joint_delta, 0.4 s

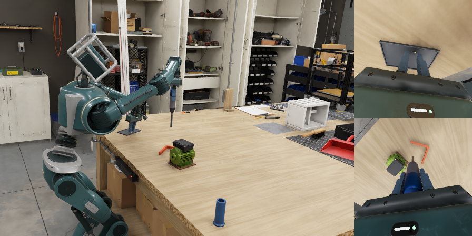R joints 118 9 -95 58 -66 105 -110, 520 -45 350, 0 0 -100, 34 94 0, 35. L joints 86 61 -104 91 -101 84 -35, 454 409 25, -10 23 -97, -92 -38 1, 21. Torso joints 317. Base. Camera -415 -1738 795, 48 83 -28, 87 -48 6

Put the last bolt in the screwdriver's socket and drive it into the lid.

R501500501500500501500465 L492497499496497492504500 B500500500
